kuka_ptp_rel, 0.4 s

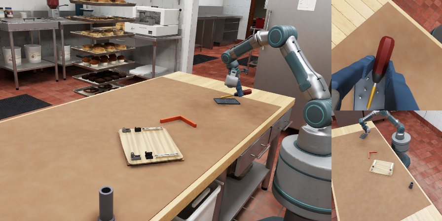R joints 23 40 82 -19 74 -42, 529 -298 69, -35 -20 -91, -45 89 -2, 30. Torso joints 6. Base. Camera -102 1409 609, 53 -77 -36, -81 -59 7

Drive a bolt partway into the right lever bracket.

PTP_REL {A1 -6.50, A2 -3.80, A3 1.70, A4 -3.70, A5 3.29, A6 1.37}
GRIP(0.4)
